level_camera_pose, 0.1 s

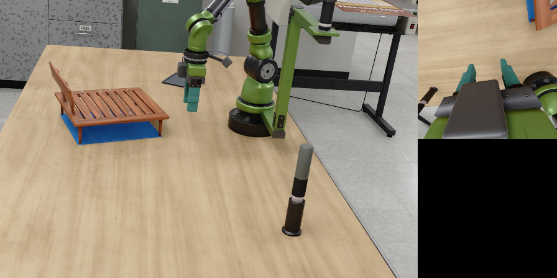R 2 568 1541, -2 100 0, -18 0 98, 58. Camera 748, 4 40 92, 100 -10 0
R501642635498600500482500598058

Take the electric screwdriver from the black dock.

R505641629494600498467500595058
